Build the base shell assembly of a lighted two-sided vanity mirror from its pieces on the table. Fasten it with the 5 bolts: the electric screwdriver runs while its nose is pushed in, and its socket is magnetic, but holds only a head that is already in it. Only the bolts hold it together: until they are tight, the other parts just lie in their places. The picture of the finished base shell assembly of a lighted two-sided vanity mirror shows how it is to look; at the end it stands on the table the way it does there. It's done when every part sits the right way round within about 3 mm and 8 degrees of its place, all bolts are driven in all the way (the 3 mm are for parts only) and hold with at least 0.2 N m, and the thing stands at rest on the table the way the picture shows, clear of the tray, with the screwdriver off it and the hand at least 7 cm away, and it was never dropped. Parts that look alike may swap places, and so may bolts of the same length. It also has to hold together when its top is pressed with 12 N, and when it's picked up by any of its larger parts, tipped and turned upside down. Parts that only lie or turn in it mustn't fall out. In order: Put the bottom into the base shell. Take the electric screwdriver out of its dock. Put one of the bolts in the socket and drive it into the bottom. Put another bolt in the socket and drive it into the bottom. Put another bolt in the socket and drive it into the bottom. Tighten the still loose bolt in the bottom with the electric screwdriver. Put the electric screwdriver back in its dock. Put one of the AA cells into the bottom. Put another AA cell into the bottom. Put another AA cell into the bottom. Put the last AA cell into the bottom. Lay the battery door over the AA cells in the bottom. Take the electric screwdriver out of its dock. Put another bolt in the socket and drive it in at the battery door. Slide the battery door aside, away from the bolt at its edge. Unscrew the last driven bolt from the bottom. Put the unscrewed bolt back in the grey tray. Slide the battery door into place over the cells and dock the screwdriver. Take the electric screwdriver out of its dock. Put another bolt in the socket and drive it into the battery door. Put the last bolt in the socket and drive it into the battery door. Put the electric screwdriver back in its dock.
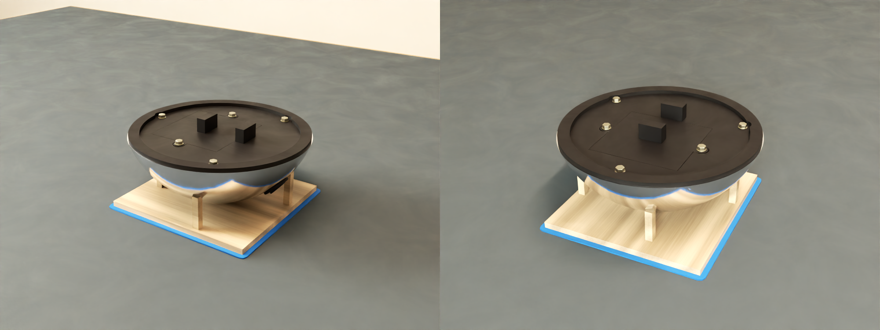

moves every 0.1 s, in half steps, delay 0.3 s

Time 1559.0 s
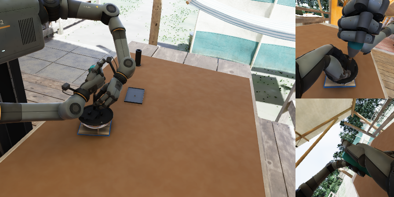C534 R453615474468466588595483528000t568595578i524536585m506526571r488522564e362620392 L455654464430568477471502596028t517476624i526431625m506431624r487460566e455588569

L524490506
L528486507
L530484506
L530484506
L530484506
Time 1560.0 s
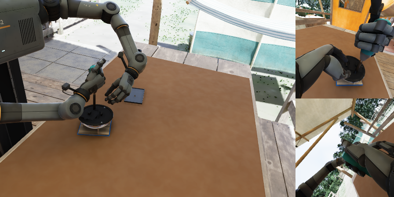C534 R454615474468466588595483528000t568595578i524536585m506526571r488522564e362620392 L467648468430568477471502596029t517476624i526430624m506430624r487460566e456585568

hold
hold
hold
hold
hold
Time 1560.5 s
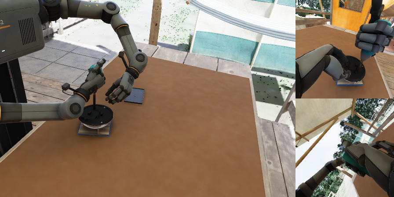C534 R454615474468466588595483528000t568595578i524536585m506526571r488522564e362620392 L468648468430568477471502596029t517476624i526430624m506430624r487460566e456585568

hold
hold
hold
hold
hold
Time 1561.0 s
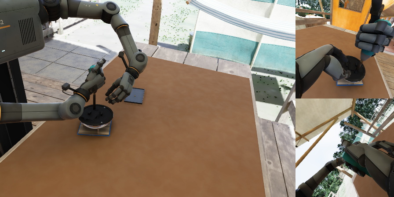C534 R454615474468466588595483528000t568595578i524536585m506526571r488522564e362620392 L468648468430568477471502596029t517476624i526430624m506430624r487460566e456585568

hold
hold
hold
hold
hold
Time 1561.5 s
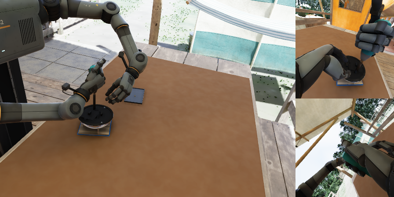C534 R454615474468466588595483528000t568595578i524536585m506526571r488522564e362620392 L468648468430568477471502596029t517476624i526430624m506430624r487460566e456585568

hold
hold
hold
hold
hold
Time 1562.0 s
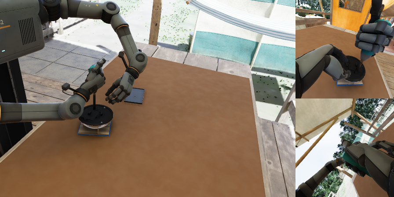C534 R454615474468466588595483528000t568595578i524536585m506526571r488522564e362620392 L468648468430568477471502596029t517476624i526430624m506430624r487460566e456585568

hold
hold
hold
hold
hold
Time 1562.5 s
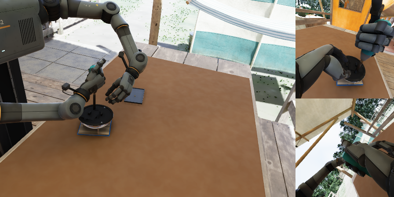C534 R454615474468466588595483528000t568595578i524536585m506526571r488522564e362620392 L468648468430568477471502596029t517476624i526430624m506430624r487460566e456585568

hold
hold
hold
hold
hold
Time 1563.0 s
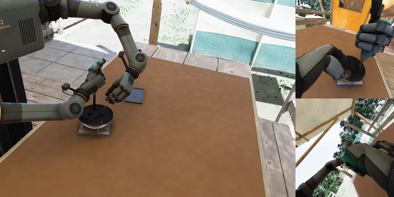C534 R454615474468466588595483528000t568595578i524536585m506526571r488522564e362620392 L468648468430568477471502596029t517476624i526430624m506430624r487460566e456585568

hold
hold
hold
hold
hold
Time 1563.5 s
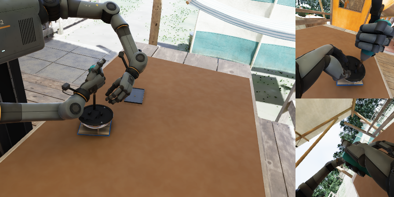C534 R454615474468466588595483528000t568595578i524536585m506526571r488522564e362620392 L468648468430568477471502596029t517476624i526430624m506430624r487460566e456585568

hold
hold
hold
hold
hold
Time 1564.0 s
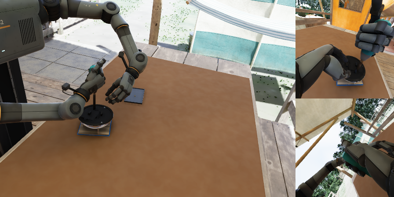C534 R454615474468466588595483528000t568595578i524536585m506526571r488522564e362620392 L468648468430568477471502596029t517476624i526430624m506430624r487460566e456585568

hold
hold
hold
hold
hold
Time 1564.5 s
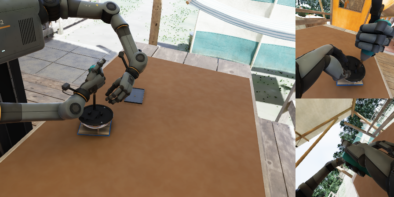C534 R454615474468466588595483528000t568595578i524536585m506526571r488522564e362620392 L468648468430568477471502596029t517476624i526430624m506430624r487460566e456585568

hold
hold
hold
hold
hold
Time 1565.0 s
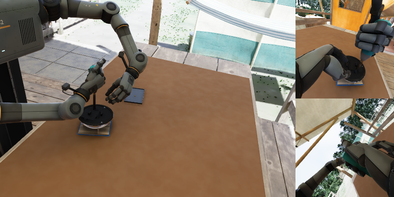C534 R454615474468466588595483528000t568595578i524536585m506526571r488522564e362620392 L468648468430568477471502596029t517476624i526430624m506430624r487460566e456585568

hold
R499498498
hold
R498496501
hold
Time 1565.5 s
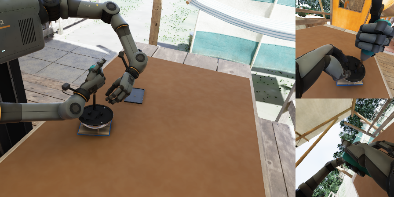C534 R453615474468466588595483528000t568595578i524536585m506526571r488522564e362620392 L468648468430568477471502596029t517476624i526430624m506430624r487460566e456585568

R497494499
R499492498
R500490500
hold
R498494501
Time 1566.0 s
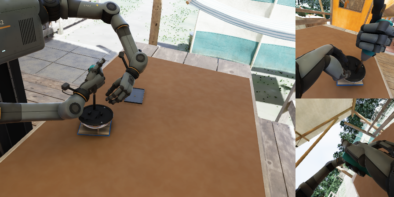C534 R453615474468466588594483528000t568594578i524536585m506525571r488522564e362620392 L468648468430568477471502596029t517476624i526430624m506430624r487460566e456585568

hold
hold
hold
hold
hold
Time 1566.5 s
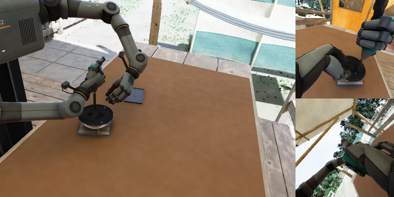C534 R453614474467467588594482528000t569594578i524536585m506525571r488522563e362619392 L468648468430568477471502596029t517476624i526430624m506430624r487460566e456585568

hold
R500496500
R498490501
R498486501
R498484501
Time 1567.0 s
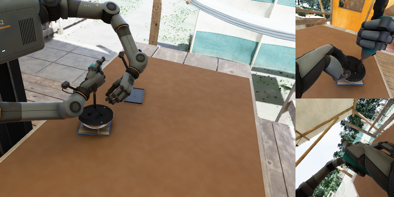C534 R453614474467467588594482528000t569594578i524536585m506525571r488522563e362619392 L468648468430568477471502596029t517476624i526430624m506430624r487460566e456585568

R500482500
R500482500
R498484501
R498488501
hold
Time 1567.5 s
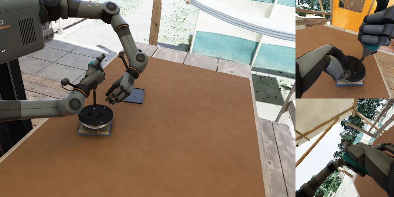C534 R453610474467467588594482528000t569594578i524536585m506525571r488522563e362618391 L468648468430568477471502596029t517476624i526430624m506430624r487460566e456585568

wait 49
Lt500502500i500497501m500501500
Lt500510502i501488503m500510494
Lt500523501i502478502m500521478
Lt500530499i503472499m500522463
Lt500527497i502477497m500513462
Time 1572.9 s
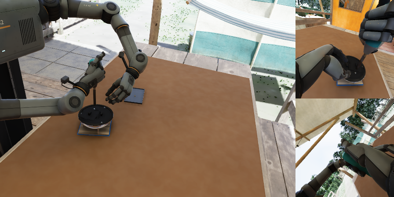C534 R453608474467467588594482528000t569594578i524536585m506525571r488522563e362617390 L468648468430568477471502596030t517477624i526430625m506430624r487460566e456585568

Lm500506474
Lm500503490
Li500498499m500501495
hold
hold
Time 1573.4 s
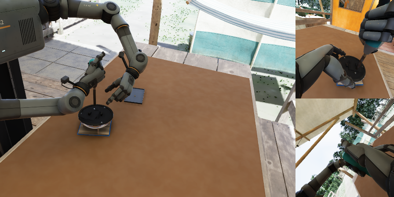C534 R453608474467467588594482528000t569594578i524536585m506525571r488522563e362617390 L468648468430568477471502596069t517512622i529397624m506456578r487460566e456585568

hold
hold
hold
hold
hold
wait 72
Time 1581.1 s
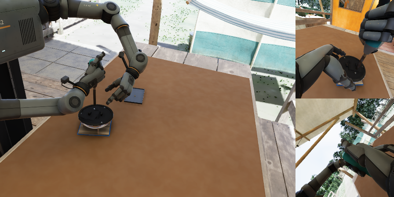C534 R453608474467467588594482528000t569594578i524536585m506525571r488522563e362617390 L468648468430568477471502596070t517513622i529397624m506456575r487460566e456585568

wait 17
R498486494497506499500
R494470483497512499500
R490466465500520500500
R486470448500526500500
R483476428500530500500
R479480412500534500500
R478488404500536500500
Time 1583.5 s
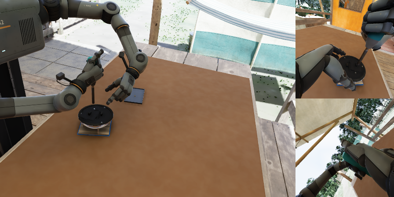C534 R452603469477467592597482518000t569594578i524536585m506525571r488522563e353617386 L468648468430568477471502596070t517513622i529397624m506456575r487460566e456585568

R479492399500536500500
R480494403500536500500
R480496407500536500500
R482498419500532500500
R485500433500528500500
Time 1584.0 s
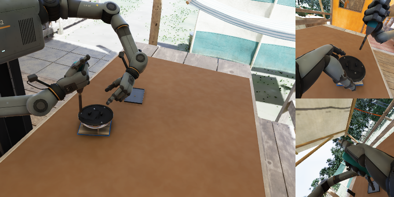C534 R449600445505467594598482489000t569594578i524536585m506525571r488522563e333617384 L468648468430568477471502596070t517513622i529397624m506456575r487460566e456585568

R487500447500524500500r500502494
R492500460502520499500
R496500476502516499500
R497500486500512500500r500502494
hold
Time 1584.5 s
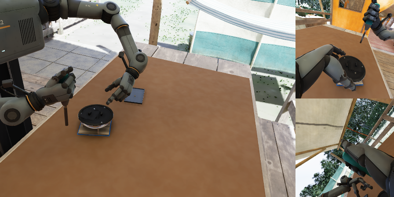C534 R445600424532468589591483462000t569594578i524536585m506525571r488522563e317620387 L468648468430568477471502596070t517513622i529397624m506456575r487460566e456585568

R498496501500502500500
hold
hold
hold
hold
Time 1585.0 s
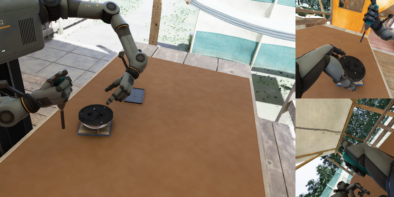C534 R445600420539467586587483454000t569594578i524536585m506525571r488522563e313624391 L468648468430568477471502596070t517513622i529397624m506456575r487460566e456585568

hold
L499498498
L497492497500502494500
L496486495502504487500
L494486489503506480500
L490492484504506475500t500498501i500499500
L487496477503508471500
L484500474504508469500t500490502i499504501
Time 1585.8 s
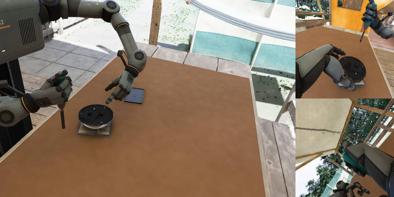C534 R445600420539467586587483453000t569594578i524536585m506525571r488522563e313624391 L467647467434572479473503596070t517513622i529396624m506456575r487460566e456584568

L484504472506508468500t500489502i499510501
L483506470505510466500t500487501i499514500
L480510469505510466500i499511497
L482512468505508466500i499510491
L484514472505508466500i499511485
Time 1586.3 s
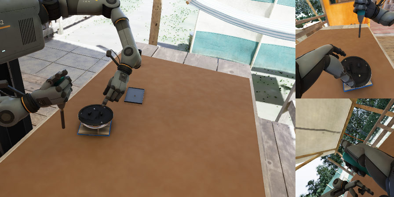C534 R444600420539466586587483453000t569594578i524536585m506525571r488522563e313624391 L464648461456589487481505598057t517504624i528404626m506456575r487460566e457577565

L484516474504508469500t500499496i499511487
L485514476503508471500t500494491i499510493
L487512481504506475500t500489484i499509498
L491512486503506480500t500490486i499504499
L492512490502506482500t500491492i500503500
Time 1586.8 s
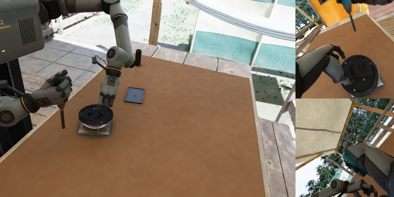C534 R444600420539466586587483453000t569594578i524536585m506525571r488522563e313624391 L461653453483598494491504599039t517495623i527424610m506456575r487460566e459570556

L496510495502504487500t500492498
L497506499501502491500t500495499i499507498m500500499r500500499
Lt501490497i499514494m500500497r500500497
Lt502483494i499518491
Lt500504500i501494502m500501500r500500499
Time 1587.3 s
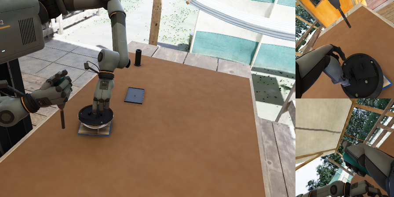C534 R444600420539466586587483453000t569594578i524536585m506525571r488522563e313624391 L460657450500600497496503600020t517480608i526431609m506456575r487460566e459563548

Lt499505502m500500502r500500503
hold
hold
Lm500500501
hold
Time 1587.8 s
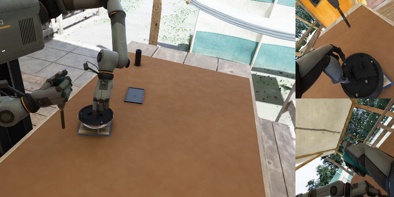C534 R444600420539467586587483453000t569594578i524536585m506525571r488522563e313624391 L460657450501600497496503600015t517476607i526433608m506456574r487460566e459562547

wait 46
L488504502
L472512506499500498500
L461516510
L459518510
L469518509502498499500
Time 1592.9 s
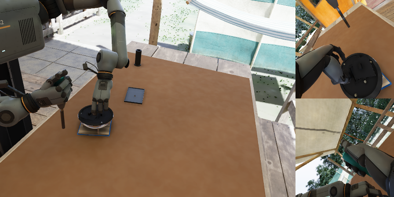C534 R445600420539467586587483453000t569594578i524536585m506525571r488522563e313624391 L459658450501600497496503600016t517476607i526431609m506456575r487460567e459562546

L481516507
L491514503500500500500
L492516503
L497512503
hold
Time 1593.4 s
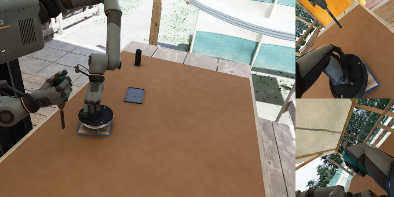C534 R444600420539466586587483453000t569594578i524536585m506525571r488522563e313624391 L451662452502600498496502600016t517476607i526431609m506456575r487460567e457557541

hold
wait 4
L498500501
L498506501
L499510503
L501506502
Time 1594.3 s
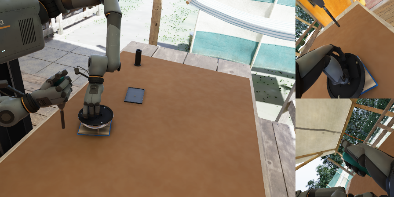C534 R444600420539467586587483453000t569594578i524536585m506525571r488522563e313624391 L450664453502600498496503600016t517476607i526431609m506456575r487460567e457558540

hold
hold
hold
hold
Lt500498500i500502500
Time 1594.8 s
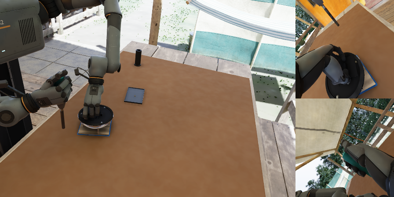C534 R444600420539467586587483453000t569594578i524536585m506525571r488522563e313624391 L450666453502600498496503600016t517476607i526431609m506456575r487460567e458558540

Lt500495500i499505500
hold
Li499505500
Li499505500
Lt500499500
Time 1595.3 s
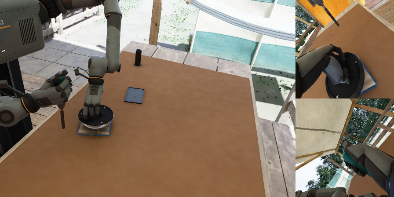C534 R444600420539467586587483453000t569594578i524536585m506525571r488522563e313624391 L450666453502600498496503600012t517474608i526434609m506456575r487460567e458558540

Lt500498500i499505500
Lt500497500i499505500
Lt500500499i500501499
Lt501499499m500500497r500500497
hold
